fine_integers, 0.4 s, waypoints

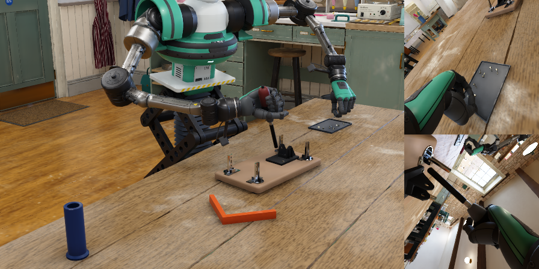R 620 -154 184, 93 36 0, -35 92 18, 0, tips 35 64 103, 20 37 69, 5 36 69, -9 31 66, -21 29 65. L 418 332 24, -3 -6 -100, -89 45 0, 0, tips 18 -40 106, 19 -53 108, 7 -44 67, -10 -42 60, -22 -41 54. Base. Camera 1634 -1264 594, -75 59 -31, 62 78 -1
61963,-15434,18401,-1449,15755,4299,0,3502,6365,10296,1981,3714,6893,549,3562,6920,-899,3074,6621,-2102,2897,6496,41786,33187,2412,16178,-26331,533,0,1783,-3999,10591,1898,-5259,10793,684,-4429,6709,-965,-4202,5966,-2168,-4084,5366,0,0,0

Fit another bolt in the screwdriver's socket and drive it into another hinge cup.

61937,-15431,18448,-1452,15806,4293,0,3443,6511,10186,2004,4411,5690,487,4261,5670,-1083,4041,5056,-2200,3885,4882,41863,33030,2878,16395,-26177,672,0,1783,-4199,10591,1939,-4999,10660,679,-4441,6650,-968,-4205,5979,-2101,-4039,5294,5,-16,-2
